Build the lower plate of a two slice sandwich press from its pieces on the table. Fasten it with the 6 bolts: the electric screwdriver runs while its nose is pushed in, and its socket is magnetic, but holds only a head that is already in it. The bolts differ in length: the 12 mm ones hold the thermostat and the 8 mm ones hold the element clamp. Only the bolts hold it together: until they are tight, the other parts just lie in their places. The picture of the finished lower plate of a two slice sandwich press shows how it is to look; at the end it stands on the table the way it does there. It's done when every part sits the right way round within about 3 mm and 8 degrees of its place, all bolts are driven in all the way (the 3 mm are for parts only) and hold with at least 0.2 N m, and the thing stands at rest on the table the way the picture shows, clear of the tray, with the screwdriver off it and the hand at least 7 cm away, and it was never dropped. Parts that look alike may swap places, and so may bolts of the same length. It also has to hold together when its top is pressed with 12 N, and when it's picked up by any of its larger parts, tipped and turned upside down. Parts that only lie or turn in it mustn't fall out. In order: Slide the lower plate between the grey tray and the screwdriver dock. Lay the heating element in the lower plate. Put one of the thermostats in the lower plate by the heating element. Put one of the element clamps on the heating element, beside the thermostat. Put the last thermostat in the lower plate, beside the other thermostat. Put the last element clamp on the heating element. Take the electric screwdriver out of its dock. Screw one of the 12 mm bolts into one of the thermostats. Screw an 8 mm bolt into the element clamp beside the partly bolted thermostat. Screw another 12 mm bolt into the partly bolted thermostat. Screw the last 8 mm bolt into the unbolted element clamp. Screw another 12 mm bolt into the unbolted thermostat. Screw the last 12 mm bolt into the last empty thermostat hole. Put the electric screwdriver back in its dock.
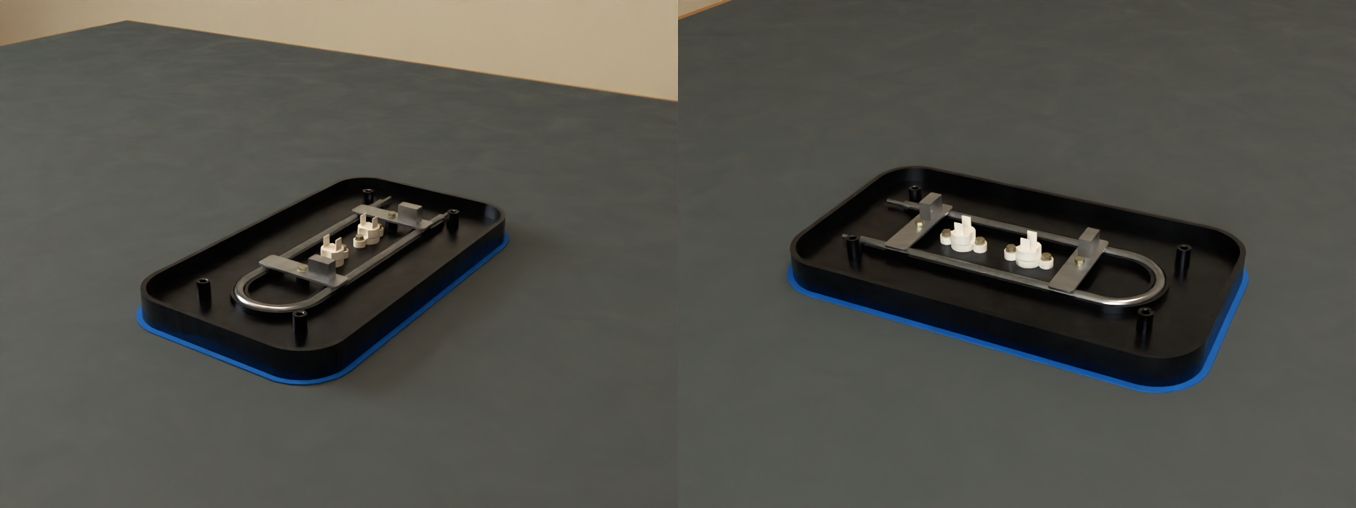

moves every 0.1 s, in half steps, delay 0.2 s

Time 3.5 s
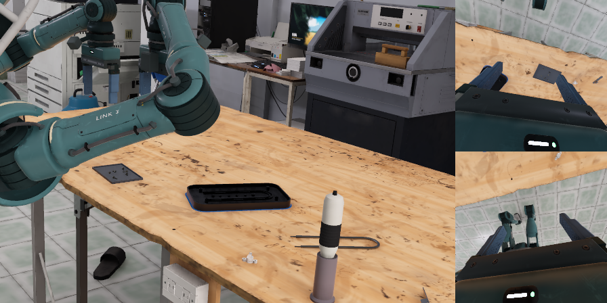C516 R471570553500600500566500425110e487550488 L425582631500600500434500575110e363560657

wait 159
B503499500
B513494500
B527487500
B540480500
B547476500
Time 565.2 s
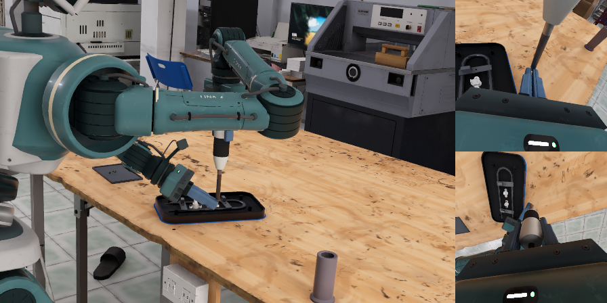C516 R503591590500600500555500416037e526559521 L502633590589544486485500401002e402602653

hold
hold
hold
Re498514506
Le498500499
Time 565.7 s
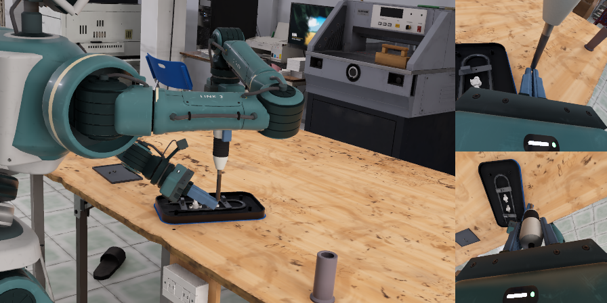C516 R503591590500600500542500409037e526559521 L502633590589544486485500401002e402602653

hold
hold
R498500499499500502500
hold
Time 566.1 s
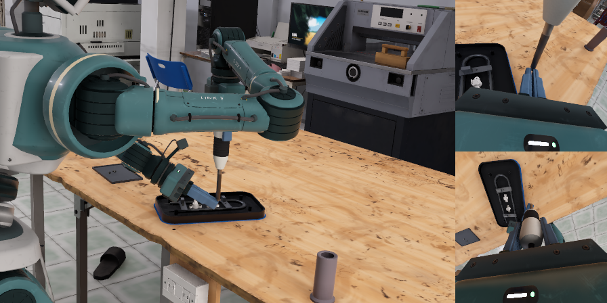C516 R503591590500600501542500409037e526560522 L502633590589544486485500401002e402602653

hold
hold
hold
hold
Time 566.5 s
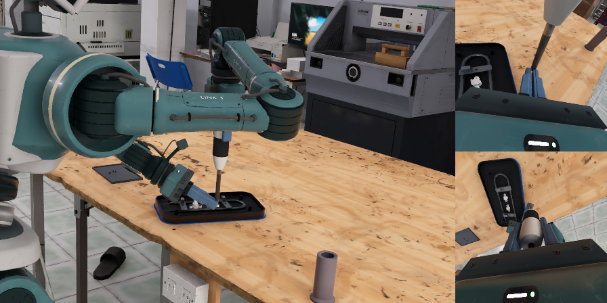C516 R503591590499600500542500409037e526560522 L502633590589544486485500401002e402602652

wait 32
R500494500
R500488500
R500482500e500484500
R500480500
R500484500e499478497
hold
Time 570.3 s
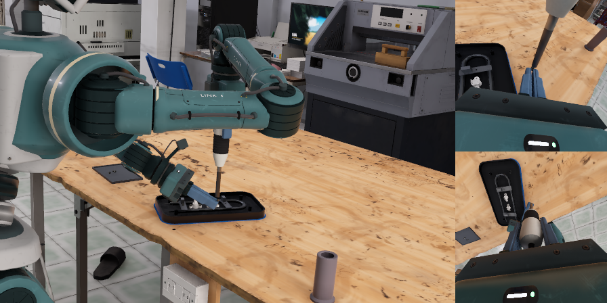C516 R503589590499600500542500409037e526558522 L502633590589544486485500401002e402602652

L500500500
hold
hold
hold
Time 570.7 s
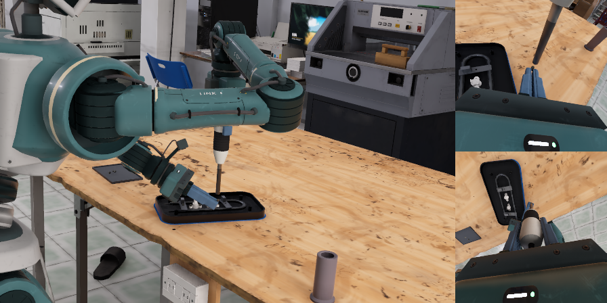C516 R503588590499600500542500409037e526556522 L502633590589544486485500401002e402603653

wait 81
R500498500
R500502500
R500506500e501492496
R502510501e500486493
R503508499
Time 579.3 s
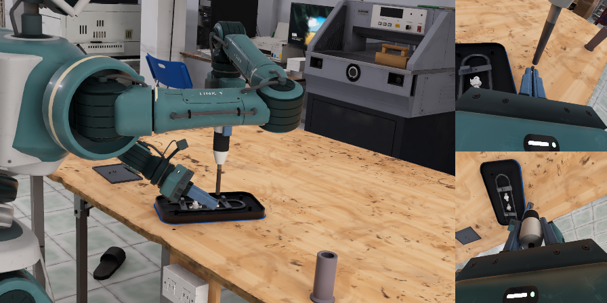C516 R503589590499600500542500409037e526556522 L502634590589544486485500401002e402603653

R501506498e500488493
R498504499
R498504499e499484494
R500504500
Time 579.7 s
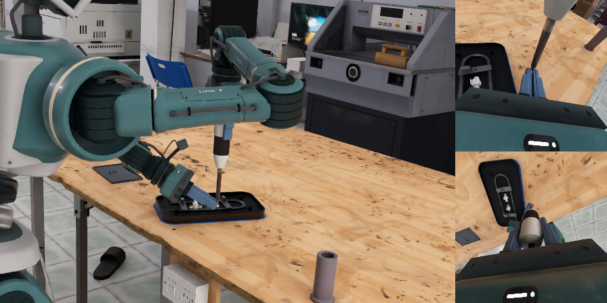C516 R503591590499600500542500409037e526554520 L502633590589544486485500401002e402603653

R502500501 L500498500
R499502502
hold
R500496500 L500498500
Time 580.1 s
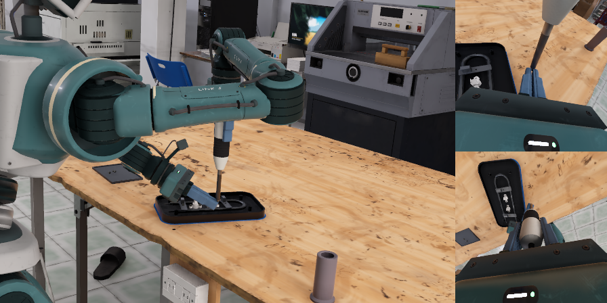C516 R503592590500600500542500409037e526552519 L502633590589544486485500401002e402603653

hold
hold
hold
hold
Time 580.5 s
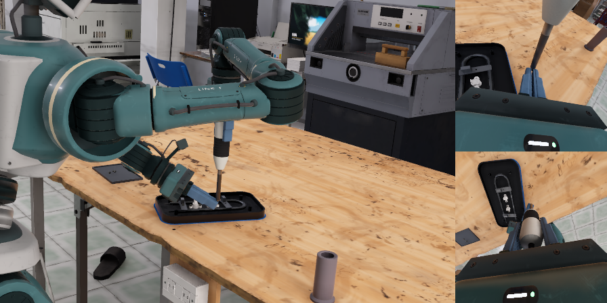C516 R503591590500600500542500409037e526552520 L502633590589544486485500401002e402603653

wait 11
R499500502
hold
R497500501
R497500498
hold
R499500497502502501500
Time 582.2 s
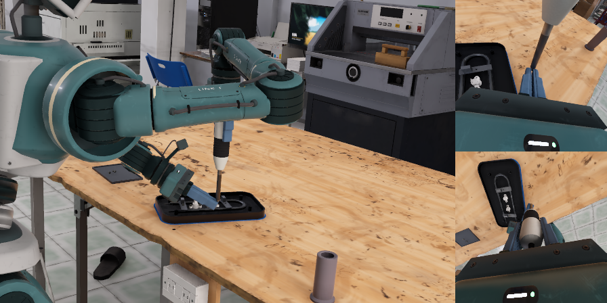C516 R503592590500600500542500409037e526552520 L502634590589544486485500401002e402603653

R504500498499514502500
R503500499499528502500
R502500501500538500500
R501500503500540500500
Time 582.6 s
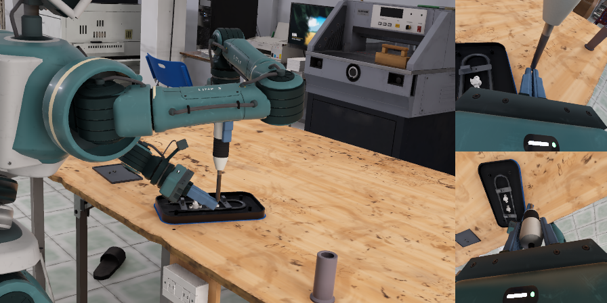C516 R503592590500600501538501408037e526552519 L502634590589544486485500401002e402603653

R501500503500540500500
R499500502500540500500
R498498499501540498500
R499498497501540498500
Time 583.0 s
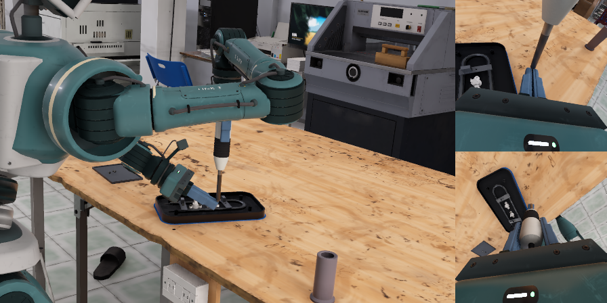C516 R503592590499600500511500401037e526552520 L502634590589544486485500401001e402603653

R499500497502528501500
R500500500
hold
hold
